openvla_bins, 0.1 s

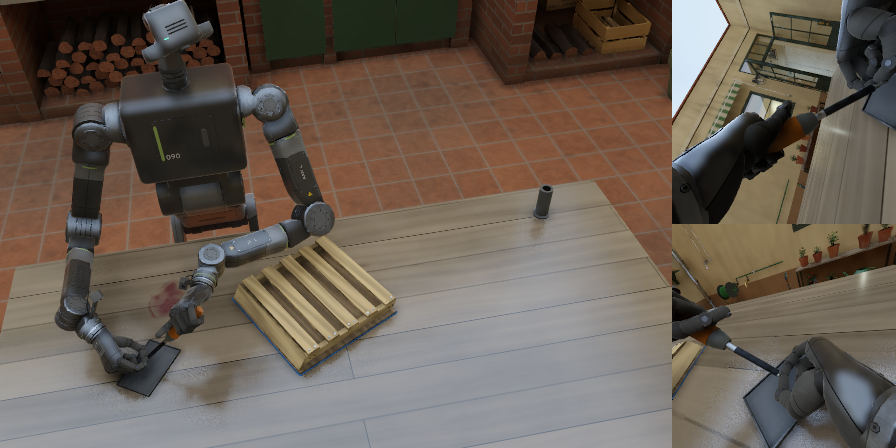R -469 340 1700, 83 30 47, 16 67 -72, 0, tips 18 41 106, 20 53 107, 7 45 63, -10 43 56, -22 42 51. L -342 283 1607, 26 94 -22, 62 1 79, 0, tips 65 -96 79, 21 -30 70, 6 -28 60, -11 -27 53, -27 -36 65. Base. Camera 1415, -4 -73 -68

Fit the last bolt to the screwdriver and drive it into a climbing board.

128 128 128 128 128 128 1 128 128 128 128 128 128 128 128 128 128 128 128 128 128 128 127 128 128 128 128 128 0 128 128 128 128 128 128 128 128 128 128 128 128 128 128 128 128 128 128
